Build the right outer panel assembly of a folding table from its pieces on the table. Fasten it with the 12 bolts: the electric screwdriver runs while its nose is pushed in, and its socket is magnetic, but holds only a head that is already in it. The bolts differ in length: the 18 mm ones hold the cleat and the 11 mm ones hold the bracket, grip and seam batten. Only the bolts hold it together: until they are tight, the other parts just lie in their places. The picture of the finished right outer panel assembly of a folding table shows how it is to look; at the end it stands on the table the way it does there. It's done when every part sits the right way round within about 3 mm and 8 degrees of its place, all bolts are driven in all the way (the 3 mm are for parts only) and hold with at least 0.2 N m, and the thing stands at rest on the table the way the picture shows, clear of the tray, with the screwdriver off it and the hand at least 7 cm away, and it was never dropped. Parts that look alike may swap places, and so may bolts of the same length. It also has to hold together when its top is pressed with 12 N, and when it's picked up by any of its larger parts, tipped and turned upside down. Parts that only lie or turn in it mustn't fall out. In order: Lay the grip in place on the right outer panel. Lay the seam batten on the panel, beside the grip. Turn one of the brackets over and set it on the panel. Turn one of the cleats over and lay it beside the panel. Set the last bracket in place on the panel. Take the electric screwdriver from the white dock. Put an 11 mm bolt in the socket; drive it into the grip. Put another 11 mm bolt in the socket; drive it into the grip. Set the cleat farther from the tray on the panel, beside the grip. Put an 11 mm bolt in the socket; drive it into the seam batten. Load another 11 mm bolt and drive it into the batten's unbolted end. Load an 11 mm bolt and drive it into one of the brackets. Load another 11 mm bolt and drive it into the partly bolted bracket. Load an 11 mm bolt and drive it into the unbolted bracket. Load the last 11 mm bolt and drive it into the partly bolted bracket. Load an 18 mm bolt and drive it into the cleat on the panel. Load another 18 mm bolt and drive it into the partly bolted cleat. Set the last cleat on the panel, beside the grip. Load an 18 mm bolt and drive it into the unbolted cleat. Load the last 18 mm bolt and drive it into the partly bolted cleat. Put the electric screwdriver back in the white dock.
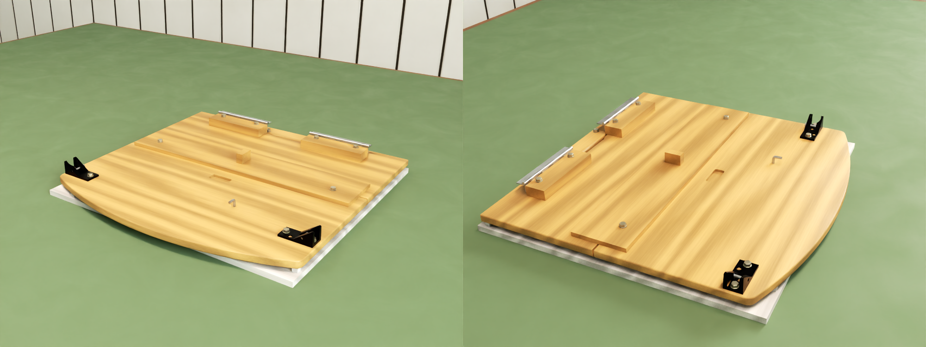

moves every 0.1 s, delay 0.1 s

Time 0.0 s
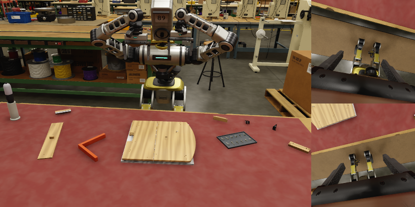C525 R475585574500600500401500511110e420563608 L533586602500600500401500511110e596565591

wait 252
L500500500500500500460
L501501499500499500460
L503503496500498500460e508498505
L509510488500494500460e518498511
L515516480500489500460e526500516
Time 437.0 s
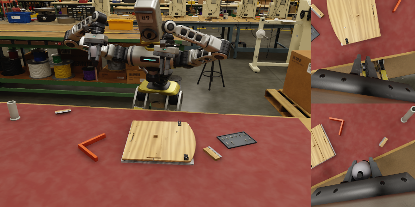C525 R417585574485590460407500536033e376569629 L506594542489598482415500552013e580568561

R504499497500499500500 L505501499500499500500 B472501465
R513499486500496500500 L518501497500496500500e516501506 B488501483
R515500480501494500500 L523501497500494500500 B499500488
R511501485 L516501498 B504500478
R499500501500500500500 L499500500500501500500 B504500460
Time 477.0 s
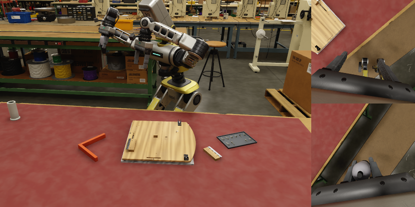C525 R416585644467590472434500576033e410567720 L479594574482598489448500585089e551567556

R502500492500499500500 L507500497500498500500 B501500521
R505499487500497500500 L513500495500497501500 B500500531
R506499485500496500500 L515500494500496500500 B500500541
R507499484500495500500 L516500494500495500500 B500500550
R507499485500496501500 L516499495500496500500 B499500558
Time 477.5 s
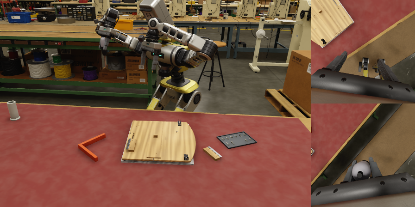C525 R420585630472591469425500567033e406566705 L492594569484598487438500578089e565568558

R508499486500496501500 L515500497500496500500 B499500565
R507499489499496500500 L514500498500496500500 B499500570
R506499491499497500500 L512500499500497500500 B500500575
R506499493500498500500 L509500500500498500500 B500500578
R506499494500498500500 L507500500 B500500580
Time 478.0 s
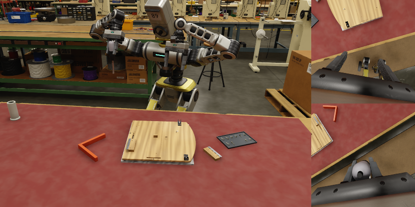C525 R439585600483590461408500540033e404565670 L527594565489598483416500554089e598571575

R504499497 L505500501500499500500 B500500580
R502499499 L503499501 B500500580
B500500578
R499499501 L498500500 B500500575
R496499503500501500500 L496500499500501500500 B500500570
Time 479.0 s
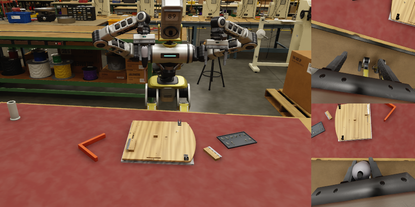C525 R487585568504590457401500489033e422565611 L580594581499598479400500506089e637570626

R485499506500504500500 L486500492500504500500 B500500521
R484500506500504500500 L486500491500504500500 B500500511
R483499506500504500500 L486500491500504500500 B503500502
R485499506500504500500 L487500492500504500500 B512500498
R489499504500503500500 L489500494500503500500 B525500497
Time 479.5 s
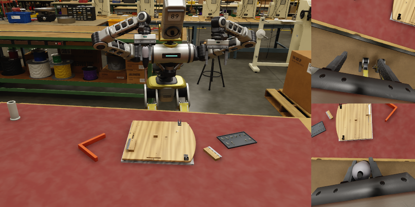C525 R486585568504590457401499489033e421567608 L580594580499598479400500506089e636568628

R494500501501502500500 L494501495 B537500496
R497500500 L497501497500501500500 B547500495
R498500500500501500500 B555500494
L499500499500501500500 B561500493
R499500500 L498500498 B564499492
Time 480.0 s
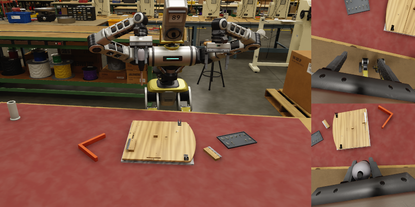C525 R482585550502590457400500495033e419568591 L576594557498598479401500512089e634567603

B565499492
R498499501 L499500500 B563499493
R500499500 B559500493
L501500501 B552500494
R502499501 B543500495
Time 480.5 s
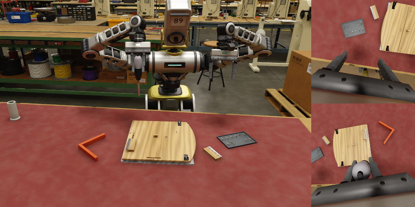C525 R480585517501590457400500498033e418568560 L574594521497598479401500515089e634567565

R502499501e501497502 L502500502 B533500496
Le501498504 B521500497
R501498500 L502499502500499500500 B509500499
R502498501500499500500 L502498503
R503498500
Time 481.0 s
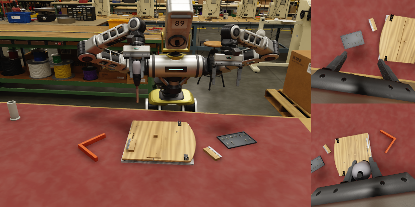C525 R480585501500590457400500499033e419567546 L574594505497598480401500516089e634567549

L501500501
R500500500
hold
hold
R500499500
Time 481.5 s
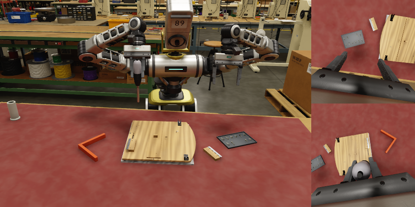C525 R480585502500590457400500498033e419567546 L575594506497598480401500515089e635567550

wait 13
L500500500500500500460
R502500500500500499500 L501502500500500500460
R506502498500500497500 L503507499501498500460
R516505494500501494500 L509519496503495501460
R526509489499502490500 L515531493504493501467
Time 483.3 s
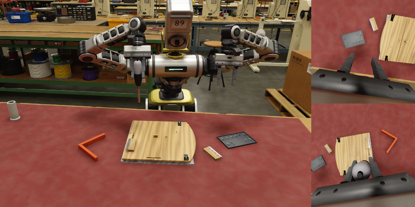C525 R482586501502590457400502498033e419568545 L575595505497598480401500514043e635567550

R536515484499502486500 L521542490505490501500
R543519482500502482500 L522548489506488500500
R548520480500502481500 L523548489506488500500e510519504
R549520480500502480500e512513482 L524546490506489500500
R548520480501502480500 L523544491506489500500
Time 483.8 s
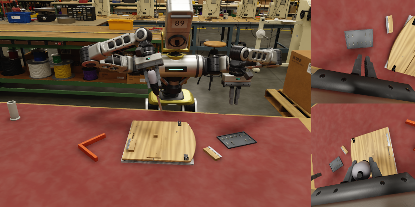C525 R501594493524587457404528502033e424573537 L586617500499599490400499496010e641578551

R544518481502502481500 L521545492506489500500
R536515485502501485500 L519546493505490500500
R526510489501501489500 L516543495503493500500
R515505494500501493500 L510536497502496500500
R507501498 L504527498
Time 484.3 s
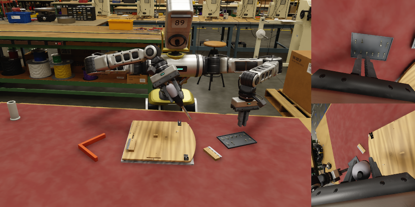C525 R523603485547578459416554507033e431581529 L597642497500600500403500478010e644587552

R502500500 L500515499
L500506500
hold
hold
R500499500500500499500
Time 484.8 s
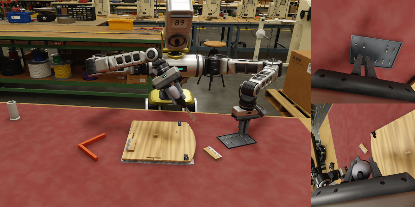C525 R524604484549576459418557507033e431581528 L598650496500600500403500476010e644590551

hold
hold
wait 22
L500502500
L500504500500499500500
L500508500
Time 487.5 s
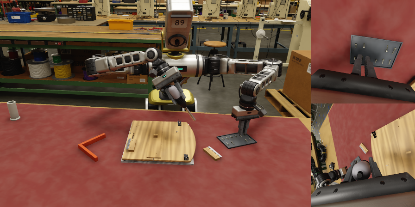C525 R525604484550576459418557507033e431582528 L598650496500600500403500476010e644590551

L500510500
L501510500
L501508501
L501505500
hold
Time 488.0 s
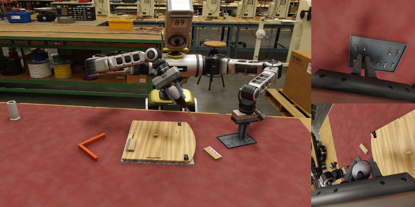C525 R525604484550576459418557507033e431582528 L598654496500600500403500475010e644592551

hold
L500501500500500500497
hold
L499501500500500500497
hold
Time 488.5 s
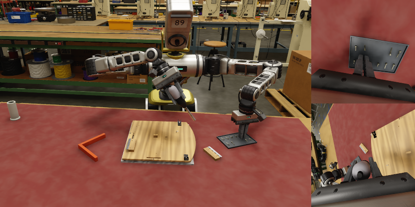C525 R525604484550576459418557507033e431582528 L598655496500600500403500475004e644592551

L500501500
hold
hold
L500501500500500500509
hold
hold
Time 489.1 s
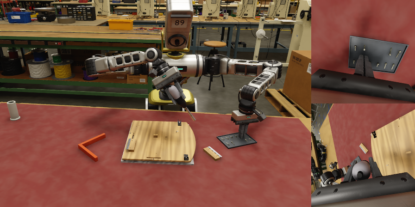C525 R524604484550576459418557507033e431582528 L598655496500600500403500475002e644592551

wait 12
L500500500500500500490
L501499500
L501491500
L500480501
L496471501500497501500
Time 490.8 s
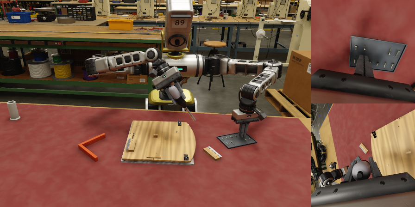C525 R525604484550576459418557507033e431582528 L598652496500600500403500475002e644591551

L490467499500493504500e498487501
Re500498501 L480471497501485510500
L468482496502476517500
L460491495504469523500
L456496494507466525500
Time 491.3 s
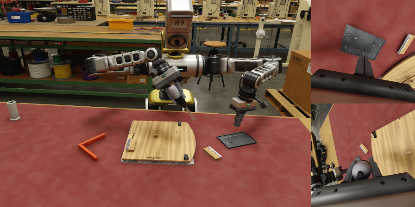C525 R525604484550576458418557507033e431581529 L587639495481598499415483450002e643586551

L454496493511466526500
L453496493514467527500
L454496493517468527500
L455496494520470527500
L456495494520474526500
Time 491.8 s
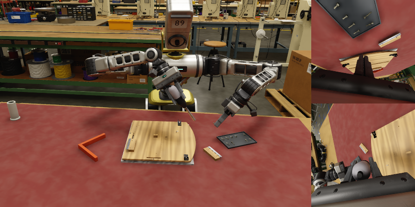C525 R525604484550576459418557507033e431581529 L563636491439579496473475407002e643592549

L458495493519478523500e493511491
L465496493515485517500
L476498495508492509500
L487499498503497504500
L495500500
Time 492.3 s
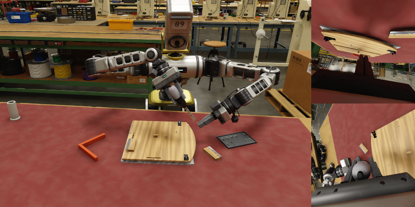C525 R525604484550576459418557507033e431582529 L545634487419558493506497400002e639597544

L498500500
hold
hold
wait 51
L500499500
L499496500
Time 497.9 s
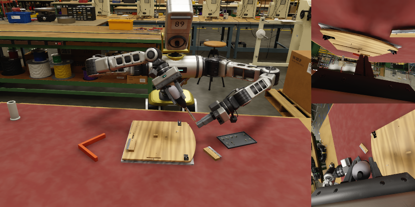C525 R525604484550576459418557507033e431582529 L544634487419558493506497400002e639598544

L498494500
L497493501
L496494501
L497495500
L498497500
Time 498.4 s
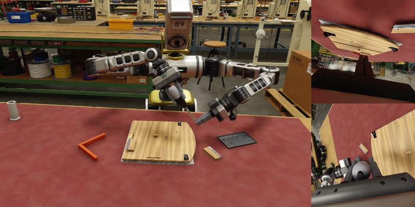C525 R525604484550576459418557507033e431582529 L543631488419558493506497400002e638596543

hold
L498498500
R500500500 L498499500
hold
L498500500
hold
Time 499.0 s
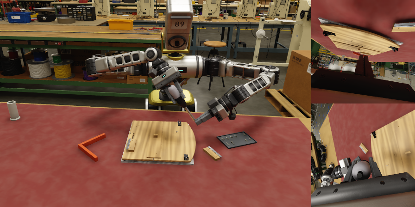C525 R524604484550576459418557507033e431582529 L543631487419558493507497400002e638596543

L500499501
L501498501
hold
R500500500500500500500
hold
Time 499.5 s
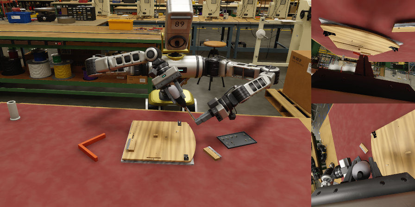C525 R524604484550576459418557507033e431582529 L543631488419558493506497400002e638596543

hold
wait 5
L500499500500500498500
L501499500500500493500
R501500500499498500500 L501498500501501490500
R501500500497496500500 L501497500503502489500
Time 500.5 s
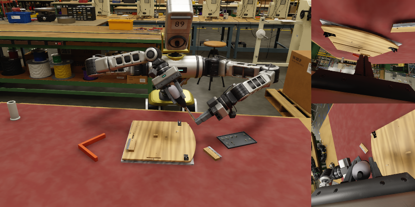C525 R524604484550576459418557506033e431582529 L543631488423563493506497400002e637594542

R501500500495492500500 L500498500504505491500
R501499500492488500500 L500499499506509496500
R502499500490486500500 L500499499507511500500
R502498501489485501500 L500499500508511501500
R501498501490484501500 L500499501508510501500
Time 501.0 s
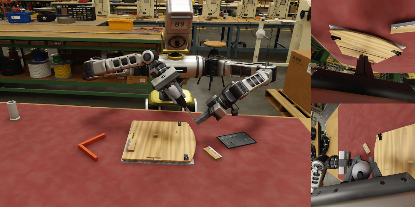C525 R525603484558570459420557483033e428585530 L543630487430571511492507401001e630591536

R501499500490484500500 L500500501507510500500
R501500500490485500500 L500500500507511500500
R501499501489485501500 L499500500508511500500
R501498501489485501500 L499499500507510500500
R501499501491486500500 L500500501507510500500
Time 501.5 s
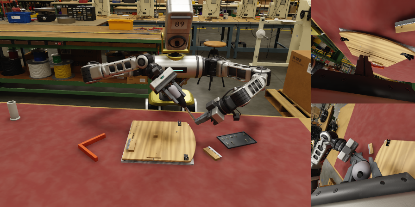C525 R526602484569562464429550450033e425591531 L543630487434567534473521406001e621593529

R501499501493490500500 L500499500505507500500
L500500500502503500500
R501499501499499500500
hold
hold
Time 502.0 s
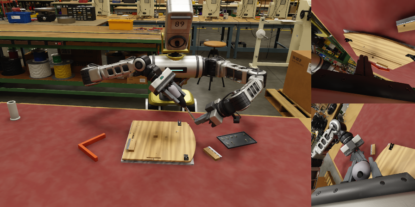C525 R526602485574559468436546438033e424593532 L543630488437565543465526410001e615595525

R500499500
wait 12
L500500500500500500514
hold
hold
hold
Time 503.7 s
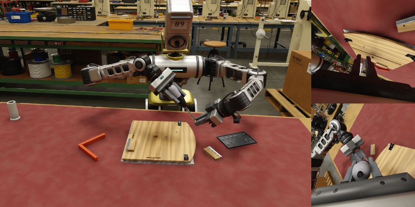C525 R526602485574559467436546438033e424593532 L543630488437565543465526410014e615595525

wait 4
L501500500
L505500498
L510499495
L515496492
R499500501 L515494492
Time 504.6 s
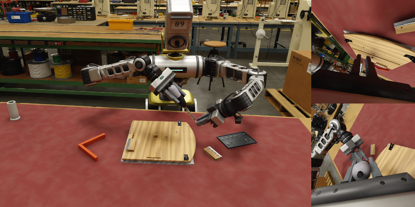C525 R526602485574559467436546438033e424593532 L545630487437565543465526410014e615595526

R498500503500499502500 L510495495
R494501510499499506500 L506496497501500499496
R486504523498498512500 L509494496502498497500
R478506536498497519500e490481512 L514494496503493493500e503488503
R472506546498495525500 L518498500507485485500
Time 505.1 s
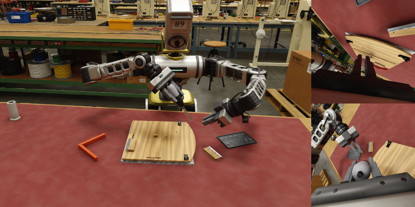C525 R523603489568565468433538437033e423591533 L551627483438565543467528410010e615593525

R469507549498494527500 L521503505511478477500
R470510546499494526500 L522508508512471473500
R474514538500495522500 L521511510512467471500
R484518524501496515500 L522513511511464472500
R492519512501498507500 L522513511509462473500
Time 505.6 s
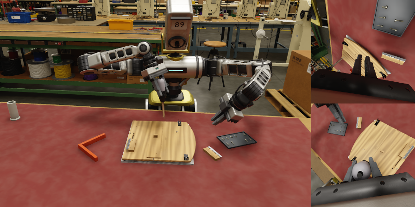C525 R508609512536588469430504429033e419581539 L562630486451581533522548415010e623584532

R498513505501499503500 L523512511508459473500e513477518
R499505502 L524511511506456474500
R500501500500500500500 L524511511503456477500
L523511511501457479500
L523510511498457481500e510490515
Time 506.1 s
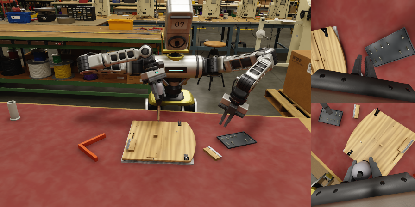C525 R506615516531591471431500428033e419582538 L574636493475596516590528468010e630573542

L521511511496459483500e512500512
L518514509496465486500e510506508
L513518506497473490500e507510503
L508521504498485495500
L503520502499494498500
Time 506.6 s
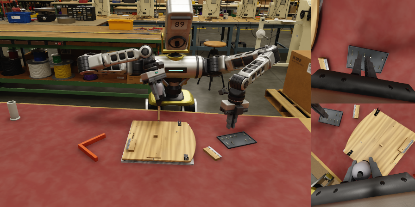C525 R506615515531591471431500428033e419582539 L584644498498600501595501533010e635573547

L501512500
L499504499
hold
L500500500
hold
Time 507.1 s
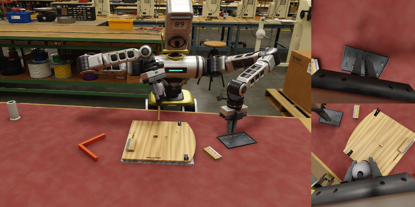C525 R506614515531591471431500428033e419582538 L585649498500600500593500538010e635575546

hold
L500500500
hold
hold
hold
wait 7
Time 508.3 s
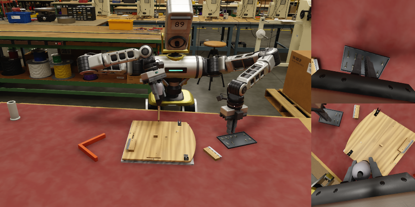C525 R506614515531591471431500428033e419582538 L585649498500600500593500538010e635575546

hold
hold
hold
hold
hold
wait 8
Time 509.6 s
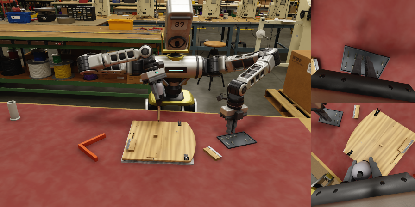C525 R506614515531591471431500428033e419582538 L585649498500600500593500538010e635575546

hold
hold
hold
hold
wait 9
R500501500
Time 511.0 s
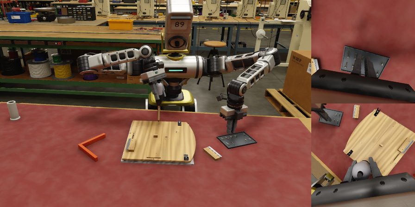C525 R506614515531591471431500428033e419582538 L585649498500600500593500538010e635575546

R500504500
R501506501
R501505501
R500503501
R500502500
